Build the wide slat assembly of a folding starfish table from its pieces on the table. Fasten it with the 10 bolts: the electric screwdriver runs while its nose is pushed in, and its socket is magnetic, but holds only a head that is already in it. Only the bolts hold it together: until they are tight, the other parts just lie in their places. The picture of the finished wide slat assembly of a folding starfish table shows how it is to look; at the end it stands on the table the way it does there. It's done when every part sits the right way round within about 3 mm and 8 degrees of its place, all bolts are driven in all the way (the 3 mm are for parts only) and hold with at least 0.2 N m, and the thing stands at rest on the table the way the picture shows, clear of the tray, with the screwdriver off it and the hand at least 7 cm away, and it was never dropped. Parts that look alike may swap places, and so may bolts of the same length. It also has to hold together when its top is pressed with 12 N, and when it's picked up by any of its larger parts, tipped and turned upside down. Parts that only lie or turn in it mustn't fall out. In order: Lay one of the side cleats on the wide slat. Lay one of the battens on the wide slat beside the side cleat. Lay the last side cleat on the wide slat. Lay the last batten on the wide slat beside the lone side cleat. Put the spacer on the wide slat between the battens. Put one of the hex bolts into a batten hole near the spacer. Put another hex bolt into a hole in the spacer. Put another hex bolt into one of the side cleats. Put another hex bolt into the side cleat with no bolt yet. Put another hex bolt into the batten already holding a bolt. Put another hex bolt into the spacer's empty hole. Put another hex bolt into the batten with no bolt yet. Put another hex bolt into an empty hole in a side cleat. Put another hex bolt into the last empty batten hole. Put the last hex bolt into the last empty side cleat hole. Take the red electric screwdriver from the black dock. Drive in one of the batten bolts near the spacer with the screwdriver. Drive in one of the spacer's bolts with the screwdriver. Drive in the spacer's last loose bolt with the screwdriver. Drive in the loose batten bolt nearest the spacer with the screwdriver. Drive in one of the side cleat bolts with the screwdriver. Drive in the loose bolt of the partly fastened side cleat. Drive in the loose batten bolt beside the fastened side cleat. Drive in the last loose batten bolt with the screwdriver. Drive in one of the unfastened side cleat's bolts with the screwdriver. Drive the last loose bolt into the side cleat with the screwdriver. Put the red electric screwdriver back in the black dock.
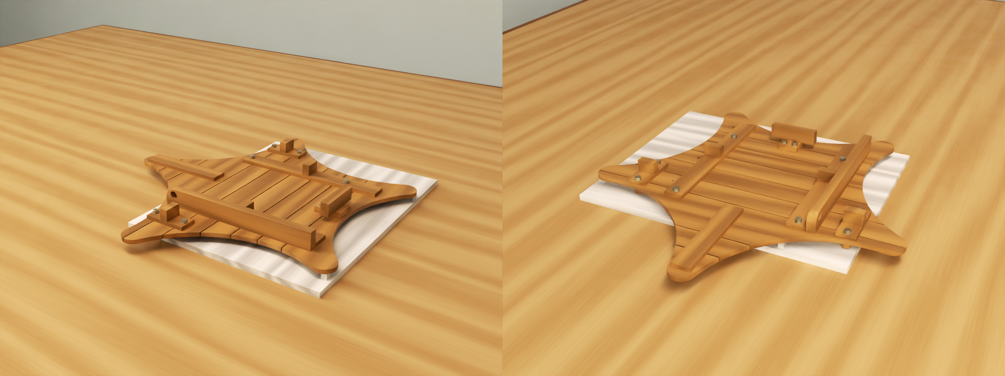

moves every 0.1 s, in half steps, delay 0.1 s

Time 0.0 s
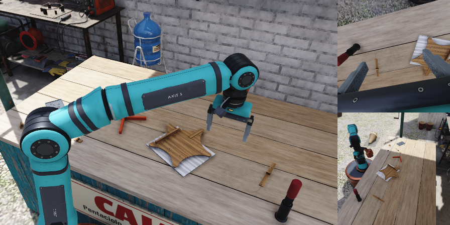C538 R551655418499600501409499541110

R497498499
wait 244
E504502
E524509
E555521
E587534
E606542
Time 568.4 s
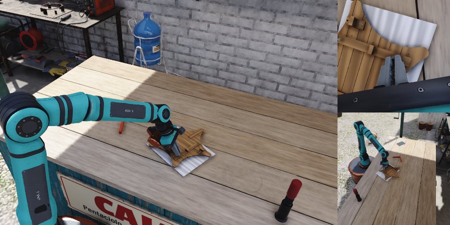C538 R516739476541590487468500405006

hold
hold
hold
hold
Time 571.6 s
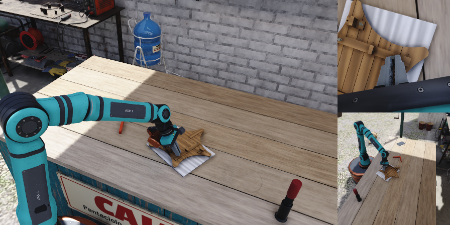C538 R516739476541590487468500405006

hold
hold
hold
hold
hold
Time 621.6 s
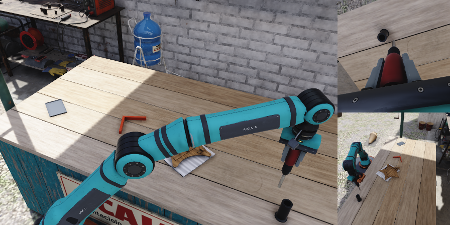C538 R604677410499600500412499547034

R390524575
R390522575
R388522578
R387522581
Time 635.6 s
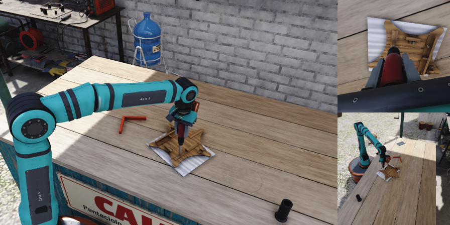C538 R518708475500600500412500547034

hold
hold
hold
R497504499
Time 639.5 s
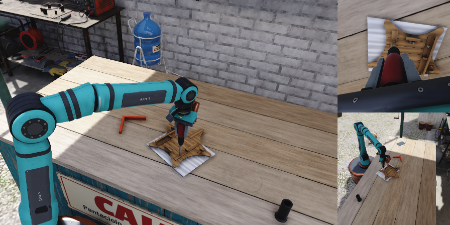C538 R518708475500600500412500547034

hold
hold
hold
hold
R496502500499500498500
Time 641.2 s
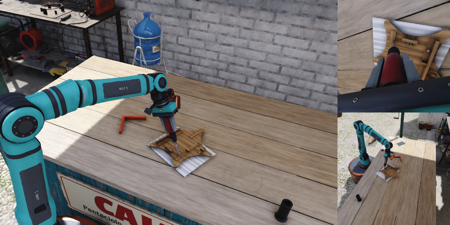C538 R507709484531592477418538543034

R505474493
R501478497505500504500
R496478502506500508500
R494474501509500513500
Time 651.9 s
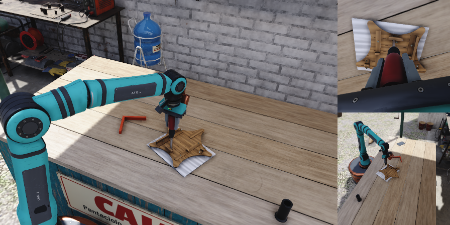C538 R507705484500600500412500548034

R500498500
hold
R500496500
R499498498
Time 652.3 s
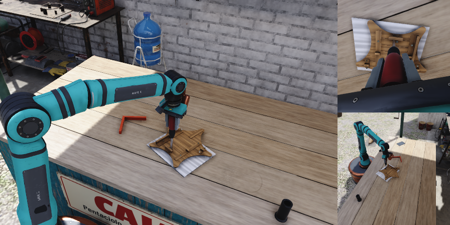C538 R508705485500600500412500548034

R499502498
R497506499
R497510499
R497510499
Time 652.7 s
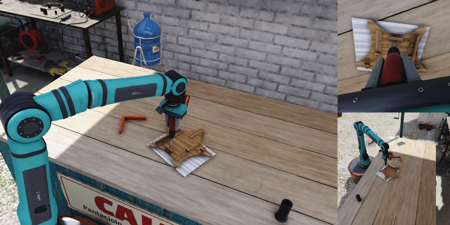C538 R508706484500600500412500548034

hold
hold
hold
hold
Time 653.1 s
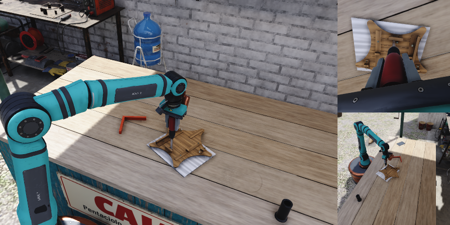C538 R508706484500600500412500547034

hold
hold
R497506499
hold
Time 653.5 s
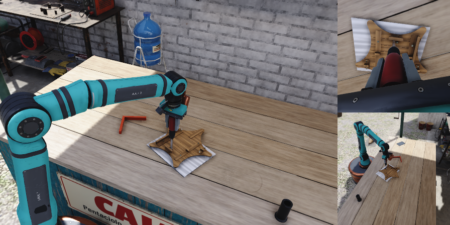C538 R508706485500600500412500548034

hold
R497506499
hold
hold
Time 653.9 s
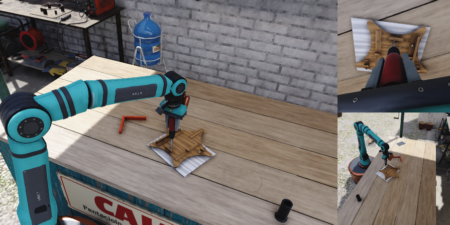C538 R508707485500600499412500547034

hold
hold
hold
R497506499
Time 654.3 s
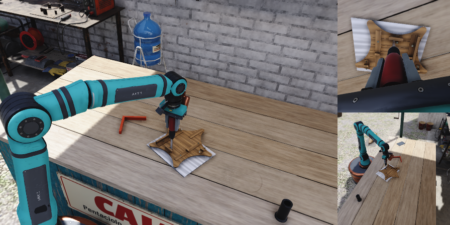C538 R508707485500600499412500547034

hold
hold
hold
hold
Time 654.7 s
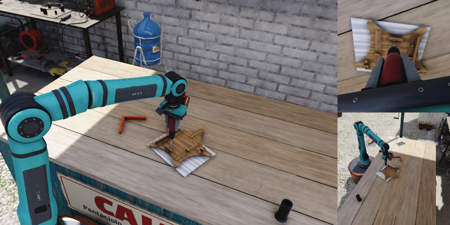C538 R508707485500600499412500547034

hold
R497506499
hold
hold
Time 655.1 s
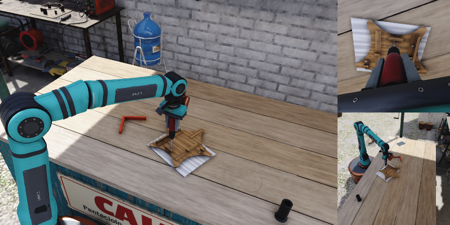C538 R508707485500600499412500547034

hold
hold
hold
hold
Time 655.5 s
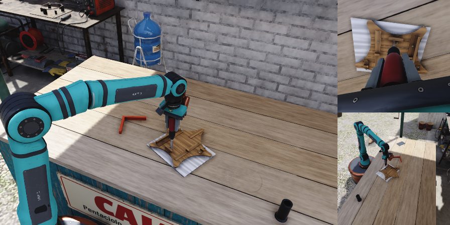C538 R508707485500600499412500547034

R497506499
hold
hold
hold
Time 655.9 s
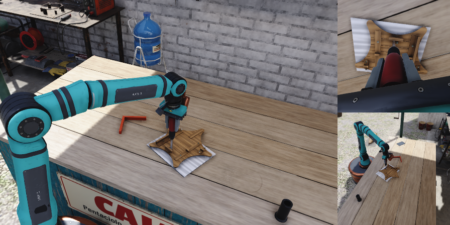C538 R508707485500600499412500547034

hold
hold
hold
hold
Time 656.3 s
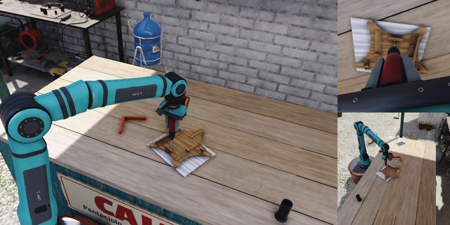C538 R508708485500600499412500547033

hold
hold
hold
hold
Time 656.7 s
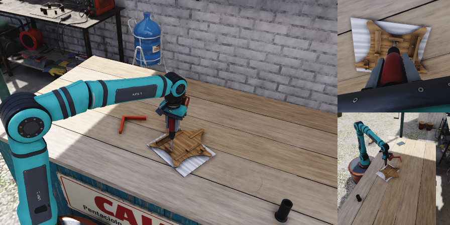C538 R508708485500600499412500547034

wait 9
R501502502498500501500
R505496504496500505500
R517496514489500513500
R527496524482502521500
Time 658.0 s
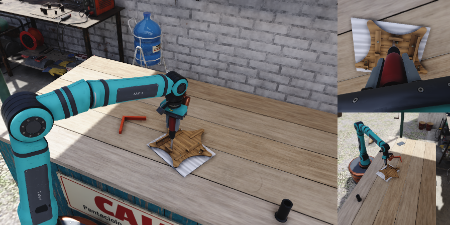C538 R508707485498600498412500547034

R535502531476502527500
R538504532474500528500
R535506531476500527500
R534508529476500527500
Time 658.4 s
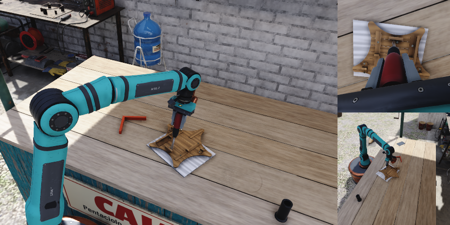C538 R513707489483597485413493548034

R524504523481500520500
R514498513488500511500
R500486500500500500500
R490474490506500494500
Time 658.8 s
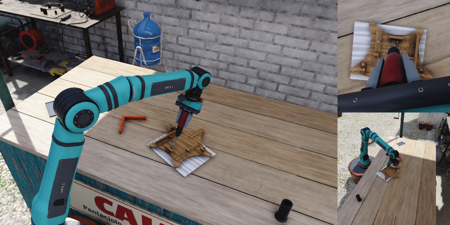C538 R518709494471592473414487549034

R487470489507500492500
R490476494
R489478497505500493500
R485478494507502492500
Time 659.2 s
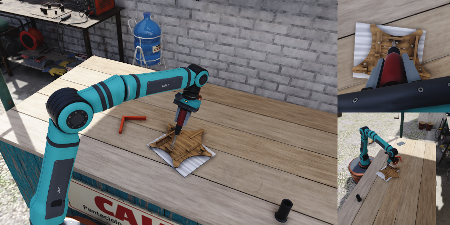C538 R517705492474593476413489549034

R477472488513502486500
R468470484517500481500
R461474480521500477500
R454482480525500475500
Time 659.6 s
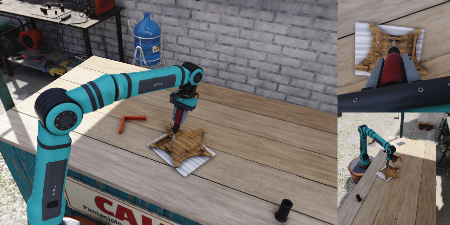C538 R513701490482597483413492549034

R458492478523500476500
R463496479520498478500
R472500483515498482500
R481502490511500487500
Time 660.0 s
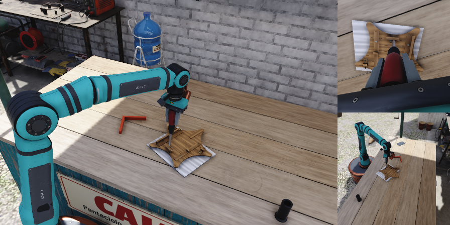C538 R507701487494600494412498548034

R487500493
hold
hold
hold
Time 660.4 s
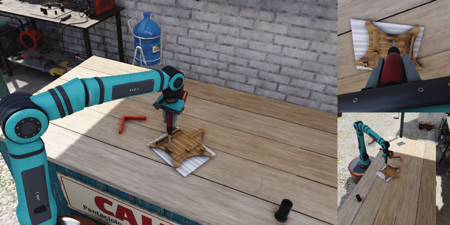C538 R505701486500600499412500548034

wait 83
R500500500
R506506503
R509512504
R506512503
R500510500
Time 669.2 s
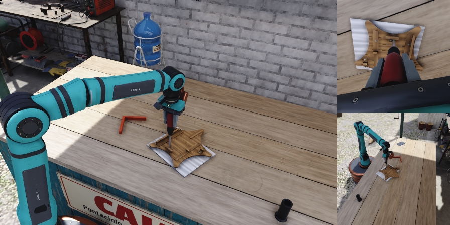C538 R506703487500600499412500548034

R496506497
hold
hold
R497498499
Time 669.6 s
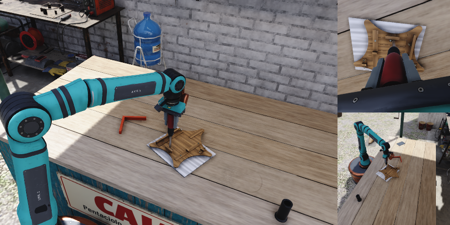C538 R506705487500600499412500548034

hold
R496498497
hold
R496502497
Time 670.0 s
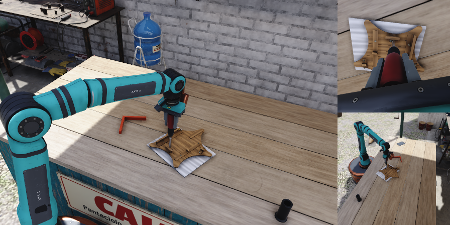C538 R506705487500600499412500548034

R497506499
R497510499
R497512499
R497512499
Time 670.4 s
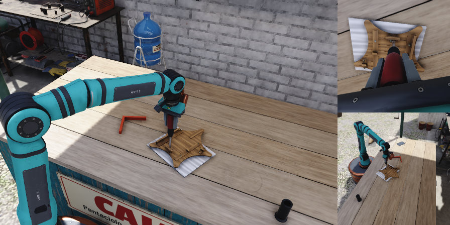C538 R506705486500600499412500548034

hold
hold
hold
hold
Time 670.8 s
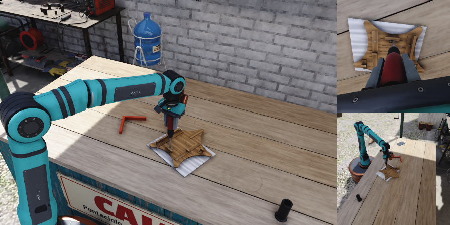C538 R506706486500600499412500548034

hold
hold
hold
R499506498
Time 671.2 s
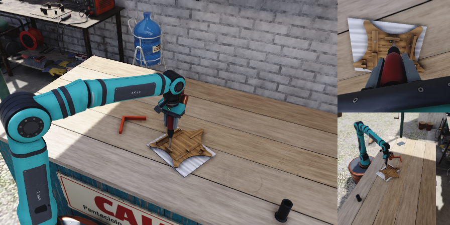C538 R506706486500600499412500548034

hold
hold
hold
R497506499
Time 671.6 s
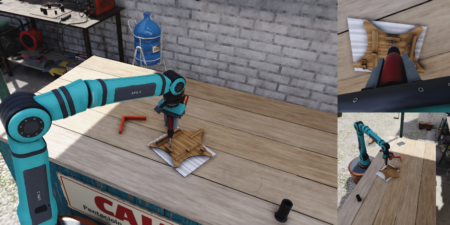C538 R506707486500600499412500548034

hold
hold
hold
hold
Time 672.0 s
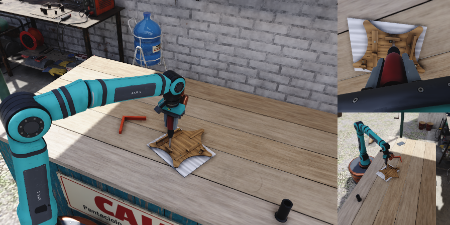C538 R506707486500600499412500548034

hold
hold
R497506499
hold
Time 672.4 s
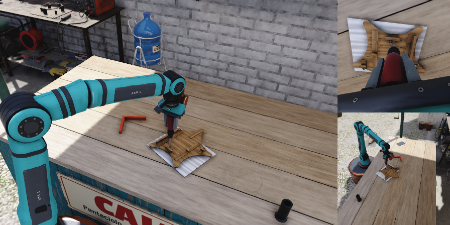C538 R506707486500600499412500548034

hold
hold
hold
R499506498
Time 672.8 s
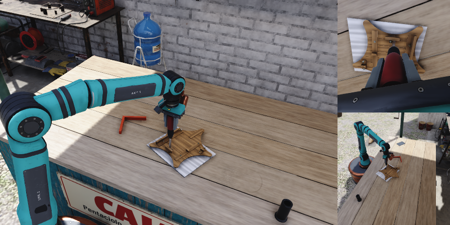C538 R506707487500600499412500548034

hold
hold
hold
hold
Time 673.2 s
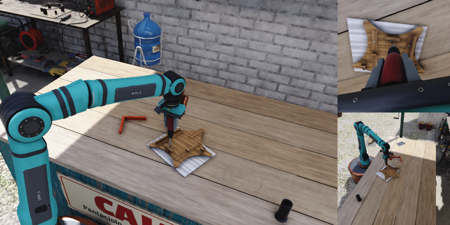C538 R506707486499600499412500548034

hold
hold
R497506499
hold
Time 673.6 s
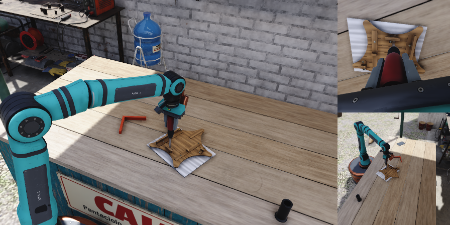C538 R506707486500600499412500548034

hold
hold
hold
hold
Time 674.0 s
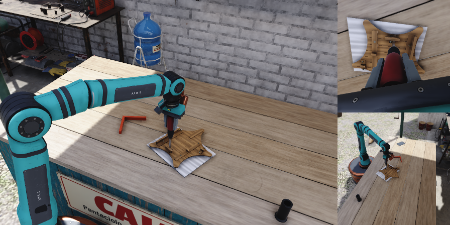C538 R506707486500600499412500548034

hold
hold
hold
hold
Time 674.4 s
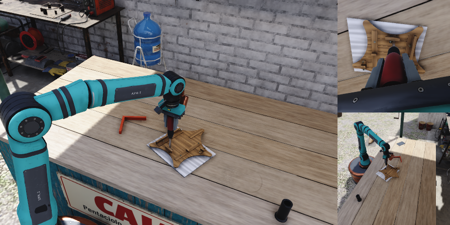C538 R506707486500600499412500548034

hold
hold
hold
hold
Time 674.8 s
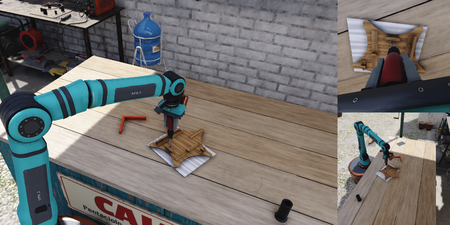C538 R506707486500600499412500548034

hold
hold
hold
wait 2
R498502501497500499500
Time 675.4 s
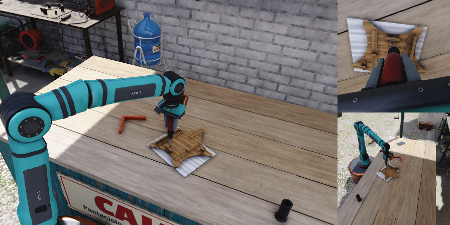C538 R506707486500600499412500548034

R499498507496500500500
R502498520485500501500
R503498535474500503500
R504502545465500503500
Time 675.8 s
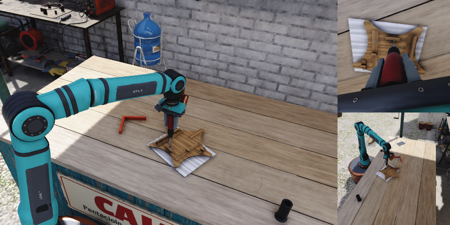C538 R506707488499600494412502548034

R503508548463500504500
R502510549465500503500
R500512547465500503500
R501508540472500503500
